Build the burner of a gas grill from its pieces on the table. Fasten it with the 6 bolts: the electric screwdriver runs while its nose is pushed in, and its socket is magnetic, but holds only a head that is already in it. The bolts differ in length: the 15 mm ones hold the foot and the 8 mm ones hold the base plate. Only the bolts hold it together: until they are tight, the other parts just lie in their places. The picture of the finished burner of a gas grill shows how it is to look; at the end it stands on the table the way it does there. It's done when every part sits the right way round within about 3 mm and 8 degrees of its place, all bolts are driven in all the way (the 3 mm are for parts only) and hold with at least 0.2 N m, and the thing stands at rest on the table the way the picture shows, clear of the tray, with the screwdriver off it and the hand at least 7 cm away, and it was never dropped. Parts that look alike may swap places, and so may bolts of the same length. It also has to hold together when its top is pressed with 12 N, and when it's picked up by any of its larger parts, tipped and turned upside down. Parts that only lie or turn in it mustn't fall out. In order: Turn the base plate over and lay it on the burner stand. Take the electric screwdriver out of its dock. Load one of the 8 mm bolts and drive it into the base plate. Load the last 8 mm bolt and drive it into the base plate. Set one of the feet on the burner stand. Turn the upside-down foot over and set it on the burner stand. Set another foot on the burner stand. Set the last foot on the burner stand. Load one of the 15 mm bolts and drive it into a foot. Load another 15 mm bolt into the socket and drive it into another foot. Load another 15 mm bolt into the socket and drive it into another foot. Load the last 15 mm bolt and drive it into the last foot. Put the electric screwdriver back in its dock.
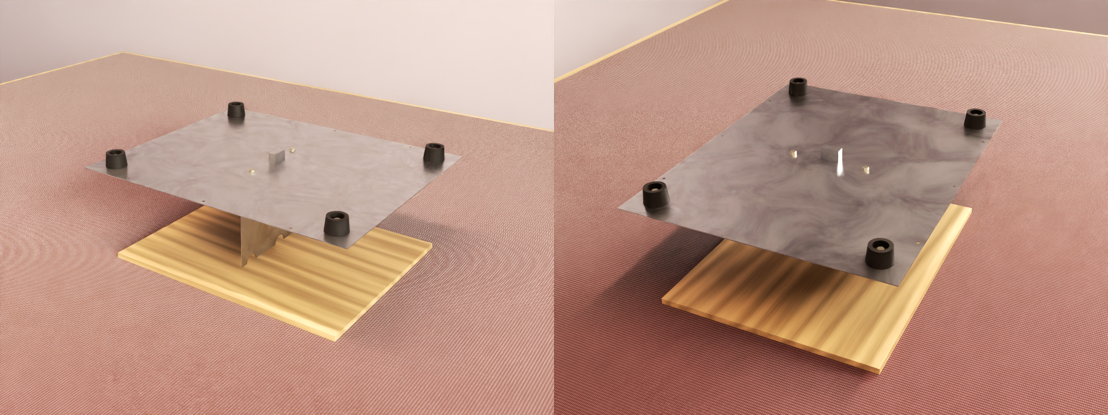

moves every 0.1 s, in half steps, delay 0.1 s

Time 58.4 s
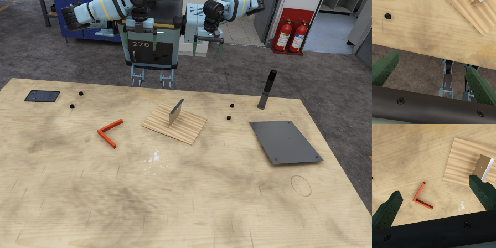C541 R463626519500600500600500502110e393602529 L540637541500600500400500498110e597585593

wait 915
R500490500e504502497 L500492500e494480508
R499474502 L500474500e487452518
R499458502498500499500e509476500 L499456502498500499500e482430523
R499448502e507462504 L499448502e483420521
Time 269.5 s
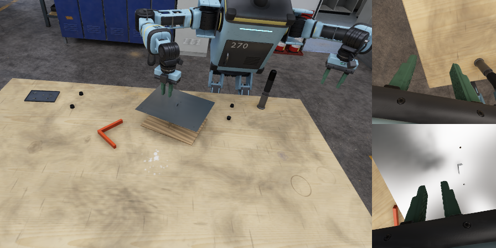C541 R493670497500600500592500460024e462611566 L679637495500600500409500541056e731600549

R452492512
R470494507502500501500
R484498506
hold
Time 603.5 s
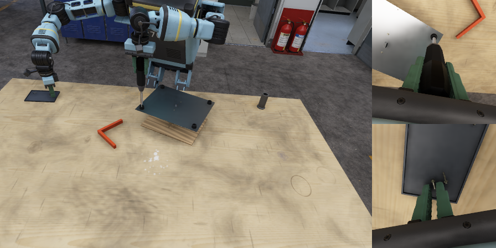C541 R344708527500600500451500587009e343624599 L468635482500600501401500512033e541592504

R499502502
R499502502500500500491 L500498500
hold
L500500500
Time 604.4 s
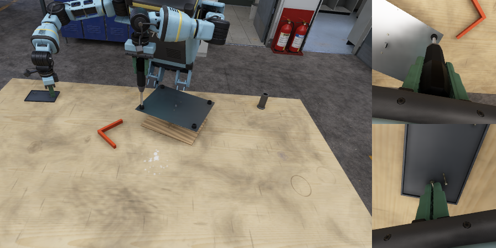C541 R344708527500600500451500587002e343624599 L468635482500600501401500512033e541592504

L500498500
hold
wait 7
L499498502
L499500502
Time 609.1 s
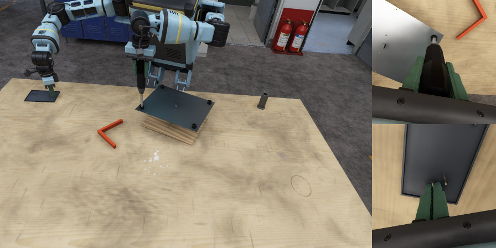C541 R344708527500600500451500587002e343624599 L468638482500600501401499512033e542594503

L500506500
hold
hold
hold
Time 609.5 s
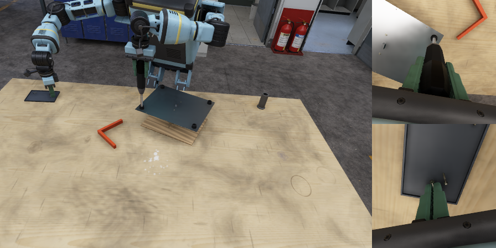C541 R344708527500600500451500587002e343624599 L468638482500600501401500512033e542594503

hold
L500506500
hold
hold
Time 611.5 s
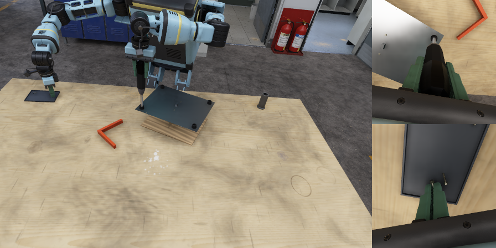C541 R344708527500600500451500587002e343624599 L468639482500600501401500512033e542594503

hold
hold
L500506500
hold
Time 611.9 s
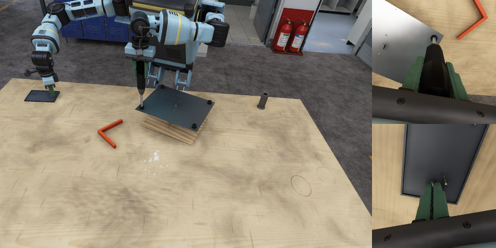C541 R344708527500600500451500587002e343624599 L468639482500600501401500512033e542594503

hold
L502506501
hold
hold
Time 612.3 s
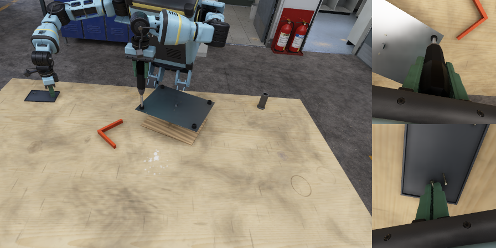C541 R344708527500600500451500587002e343624599 L468639482500600501401499511033e542595503

L500506500
hold
L500504500
L500500500500496500500
L500496500
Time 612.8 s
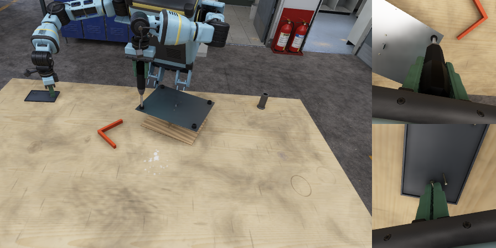C541 R344708527500600500451500587002e343624599 L468639482500600501401500512033e542595503

L501494498
L501492498
L502492501
R500502500 L501488503
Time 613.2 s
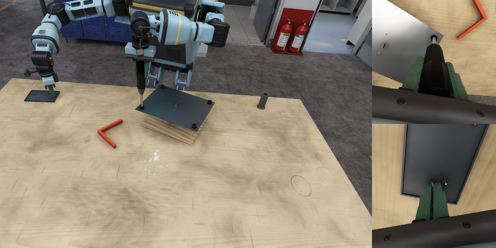C541 R344708527500600500451500587002e343624599 L468639482499600501401499510033e542594503

L499486502
L497490501
hold
hold
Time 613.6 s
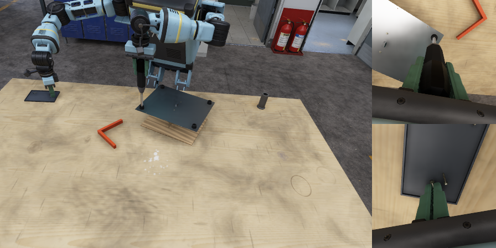C541 R344708527500600500452500587002e343624599 L468637482500600501401500510033e542593503

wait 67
R500498500 L500496500
R500492500 L500492500
R505482498497498501500 L500488500
R512474499496494500500 L500484500e496486503
R521470497493486501500 L499480502
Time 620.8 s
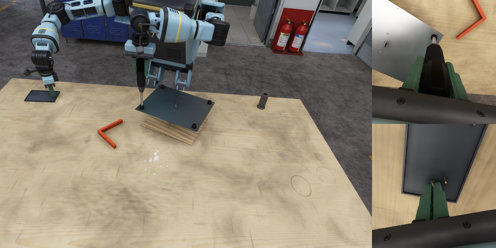C541 R344706527500600499451500587002e343624599 L468636482500600501401500510033e542593503

R532470493488480501500 L496476503502500501500
R542476492486476502500 L492480503504500502500
R551480491483472503500 L490482502505500504500
R555482491480468504500 L485486504507500508500
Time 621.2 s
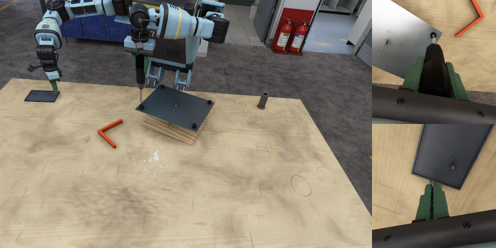C541 R352700526499599490437507578002e342621604 L467631483499600503401498510033e540591504

R555484491480468504500 L479488506509500509500
R554482491481470502500 L477490506512500508500
R554482491481470502500 L477490506512500508500
R554482491480468504500 L477492506509500509500
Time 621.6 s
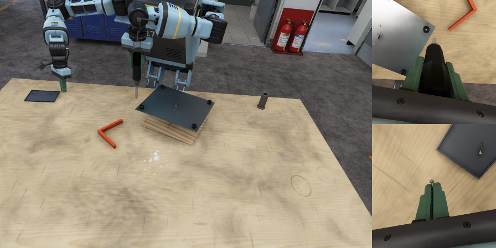C541 R364696524500597475421515559002e341620608 L463630484493599510401492510033e537592504

R553484492480468504500 L476492508508500511500
R553484492481468502500 L477494506511500510500
R554482491479468501500 L477494506511500510500
R553482488479468503500 L477494506511500510500
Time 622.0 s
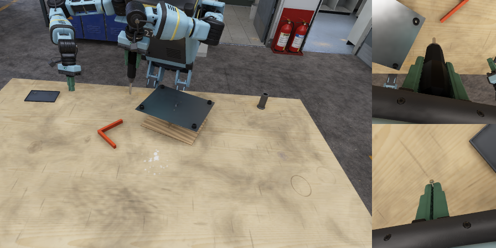C541 R374693522505593464410520539002e341620610 L458628485486598517402485509033e535593504

R554482489480468504500 L477494506511500510500
R554482489481470502500e500496496 L479494507511500510500
R553482488481470502500 L479496507511500510500
R553482488480468504500 L477496506511500510500
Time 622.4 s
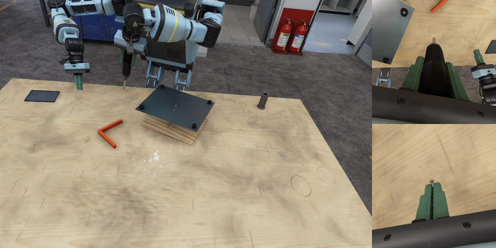C541 R386689520513587452403522514002e341620610 L453628486480595524403477508033e532595504

R554484491480468504500 L474498507511500510500
R554482489480468504500 L474496507511500510500
R553482488481468502500 L476498508512500508500e486504502
R554482486481468502500e501504485 L479498507510500507500
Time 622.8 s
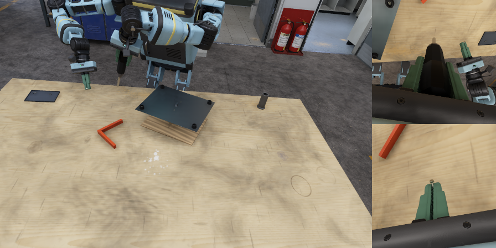C541 R397685517523580444403519487002e342621608 L448628488473591532405470505033e529598504

R555480487480470504500 L479500506507500508500
R554476486479470503500 L483498507507500508500
R554486489481468502500 L488512507
R555482487481468502500 L489508508503500504500
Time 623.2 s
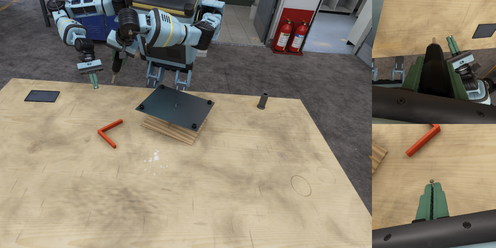C541 R409681514534572440408513463002e342622605 L444628489468587538407464503033e527599505

R553482488480470504500 L491508509
R547482490483472503500 L496510507
R540486491486476502500e506496474 L497510505
R529490492490484502500
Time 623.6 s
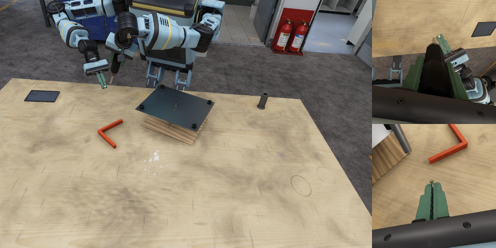C541 R420677512547565440419504442002e343624600 L442631491467586539407463503033e526601504

R519494494493490501500 L499502502
R510496498
hold
L500496500
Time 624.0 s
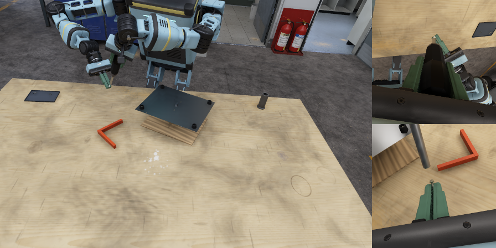C541 R425676510551562441424500435002e344623596 L441632491467586539407463503033e526602504

hold
hold
hold
hold
hold
hold
hold
hold
R500500500
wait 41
L499500502
L495506506
L494512508
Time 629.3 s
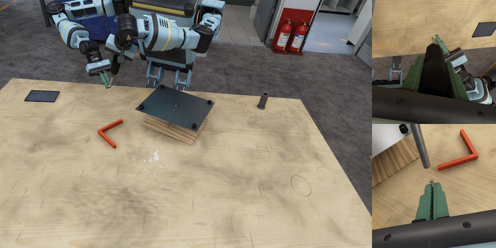C541 R424676510551562441424500435002e344623596 L441632491467586539407463503033e526602504

L494512508
L495510506
R500498500 L497508505
L498506504
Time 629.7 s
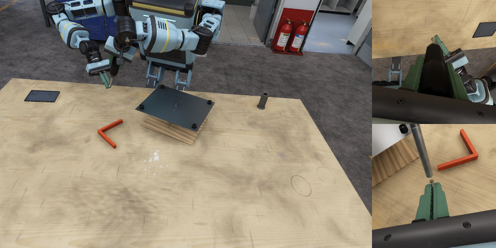C541 R424676510551562441424500435002e344623596 L440635493467586539407463503033e526604504

L499502502
L499500502
L499500502
L499502502499506502500
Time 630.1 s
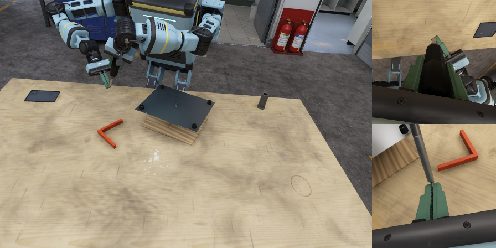C541 R424676510551562441424500435002e344623596 L439636493467586539407463503033e526604504

L499502502494518508500
L497502501489528513500
L499500502489530514500
L499500502489532514500
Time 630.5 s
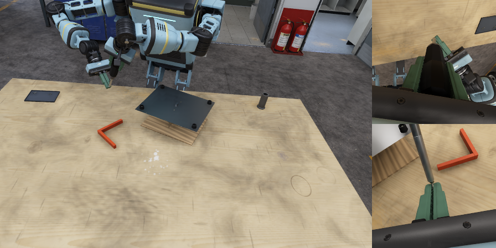C541 R424676510551562441424500435002e344623596 L439637493467586539410459516033e526605504

L499500502489532513500
L500500500489530513500
L500500500489530513500
L500498500489532514500
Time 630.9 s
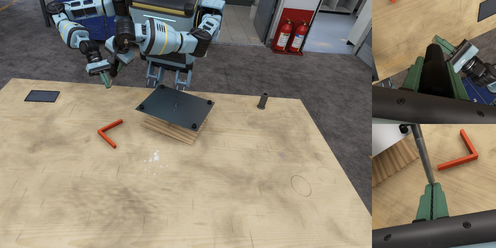C541 R424676510551562441424500435001e344623596 L439637494468586539423452542033e525607504

L500498500489532514500
L500498500489532514500
L499498502489530513500e500498500
L499498502489530513500
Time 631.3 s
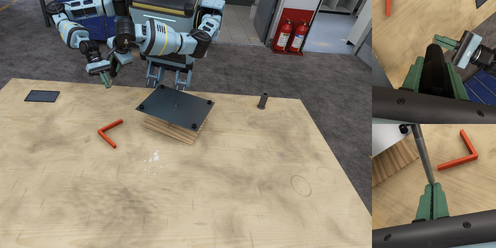C541 R424676510551562441424500435002e344623596 L439637493468586539438450560033e525608505

L501498503489532514500
L502498501489532514500
L502498501489530513500
L500498500491524509500
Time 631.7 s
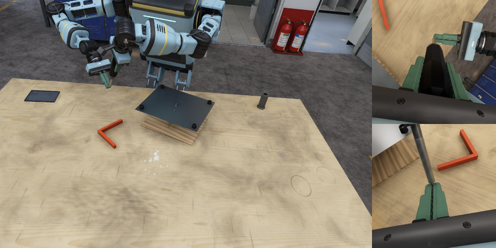C541 R424676510551562441424500435001e344623596 L439637494468587538459451577033e525608504

L500498500496514505500
L500498500499504502500
hold
hold
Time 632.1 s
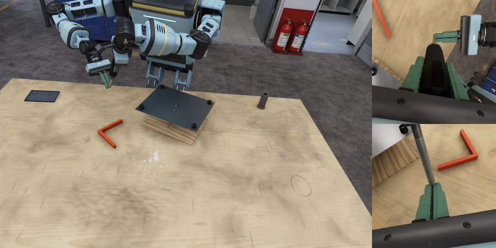C541 R424676510551562441424500435002e344623596 L439637493468587538471453583033e524608504

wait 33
R499500502500500500515
R500502500500500500508
hold
R499498502 L502496501
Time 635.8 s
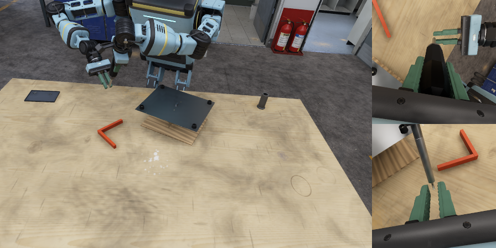C541 R424676510551562441424500435013e344623597 L439637493468587538470453583033e524608504

R496494507 L504490497
R488490510499498502500 L512482499500498500500
R480490515500494504500 L522476504499496497500
R467494517501490507500 L540474515495492493500
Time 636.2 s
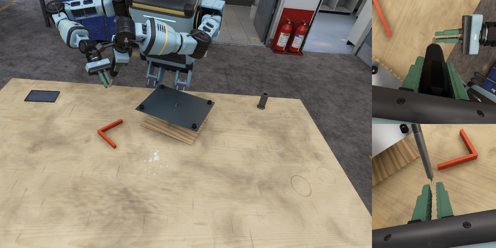C541 R423674512551562441425499434009e343621599 L440635494469587538470453583033e526607504

R455498518501484512500 L555472529492486489500e561476490
R443508517503478517500 L568476544492482485500
R435516515504472520500 L577480556491480482500
R433524514505470522500 L582486560487478480500
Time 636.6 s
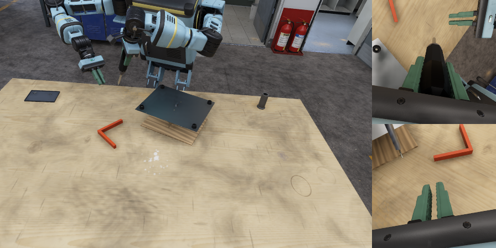C541 R414675515552567447433494426009e341617604 L451630499472591530459461582033e537603502

R433522514505468522500 L581486562487476480500e565466503
R434522512503468521500 L578488563487476480500
R432522511502468523500 L575488561487476480500
R431524513504468524500 L573492560488476479500
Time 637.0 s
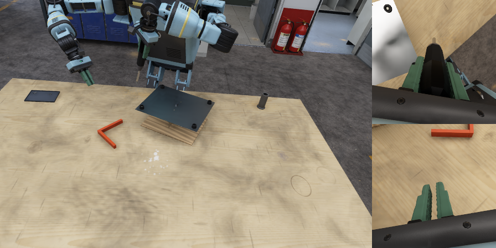C541 R399679518551577461453487413009e341615607 L468628512482597516440476577033e551597503

R432522511504468524500 L572494557488476479500
R432524511504470524500 L565500549489478481500
R431524513504470524500 L552506539492482485500e520474510
R429524512504468524500 L535512528495488488500
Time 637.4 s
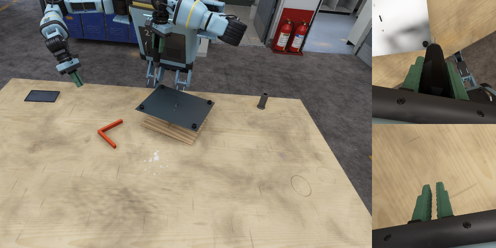C541 R384684520544586474477483404009e341615606 L483628525495600505425493566033e559591505

R430522511503468521500 L521516517496494494500
R431528513505470522500 L512520508499496497500
R430520511502470523500 L504508502
R431520513504470524500 L502502501
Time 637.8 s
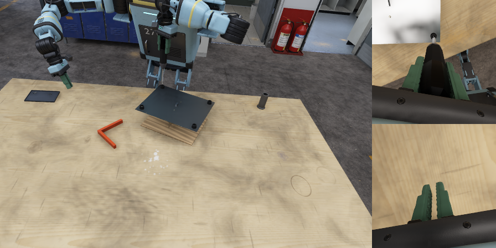C541 R369690523534593486502484401009e342614604 L488631529500600501421499562033e561590505

R430522515504470524500 L499500502
R431524513504470524500
R431524513504470524500
R434524512503470521500
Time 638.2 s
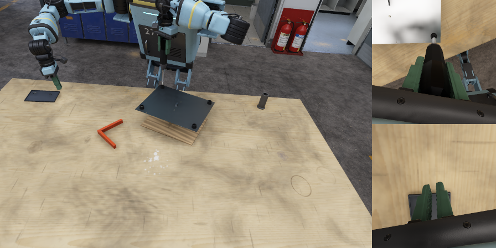C541 R354694526520598494527489404009e342615602 L488632529500600501421499561033e561590505

R437524511503470521500
R444526510504476520500
R456526508501482516500
R471526506500488509500
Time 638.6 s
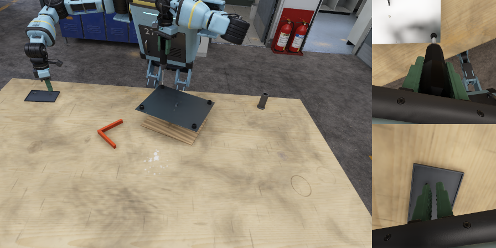C541 R341700528505600500548497412009e343616600 L488632529500600501421499561033e561590505

R485526504500492504500
R496520500501496503500
R498512499
R498506499
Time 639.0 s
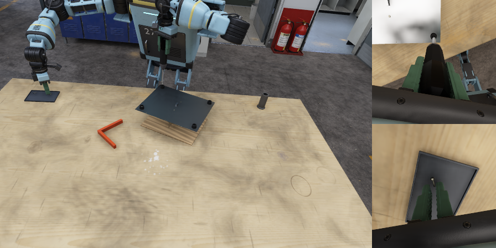C541 R337705529500600500554500416009e343618599 L488632529500600501421499561033e561590505

hold
hold
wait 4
L500496500498500499500
hold
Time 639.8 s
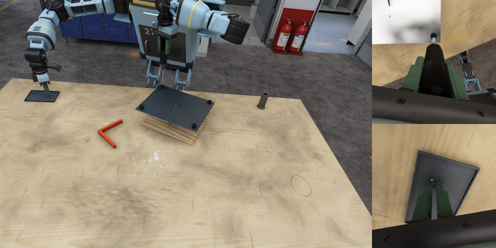C541 R337706529500600500554500416009e343618599 L488632529500600501421499561033e561590505

hold
hold
hold
L500498500
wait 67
R502502501
R502506501 L502502501
R499510502 L501504503
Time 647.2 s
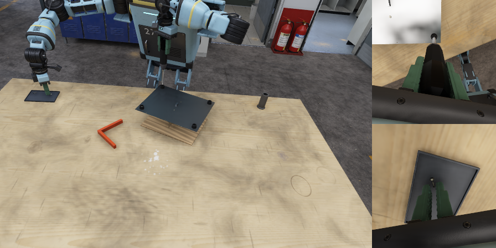C541 R337706529500600500554500416009e343619599 L488632529500600500421500561033e561590505

R499510502 L501506503
R500508500 L499508502
R500506500 L500506500
R500504500500500500491 L500504500
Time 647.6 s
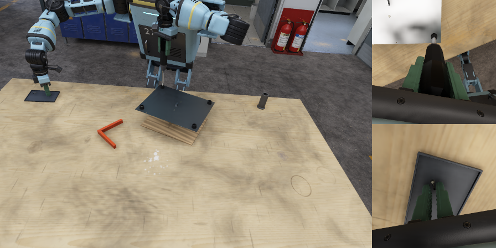C541 R337708529500600500554500416009e344619598 L488634529500600500421500561033e561591505

L500502500
hold
L500500500
hold
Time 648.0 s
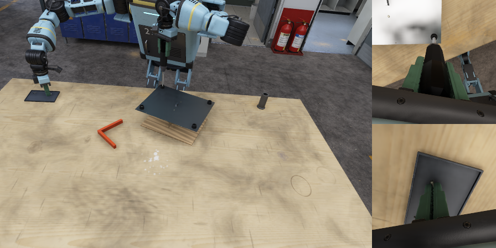C541 R337708529500600500554500416002e344619598 L489635529500600500421500561033e561592505

L500500500
hold
L500500500
hold
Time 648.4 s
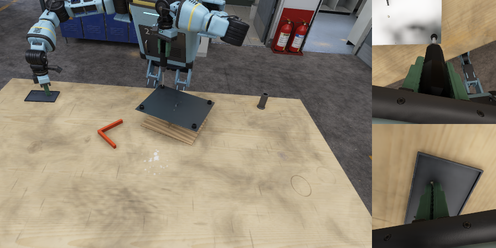C541 R337708529500600500554500416002e344619598 L489635529500600500421500561033e561592505

hold
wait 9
L498500499
L498502499
L498502499
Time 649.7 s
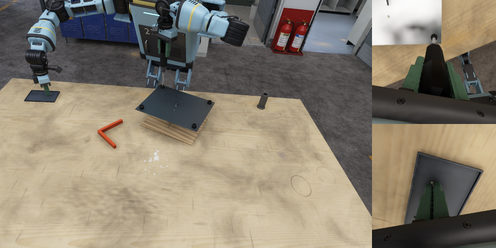C541 R337708529500600500554500416002e344619598 L488636529500600500421500561033e561592505

L500502500
L500502500
L500502500
hold
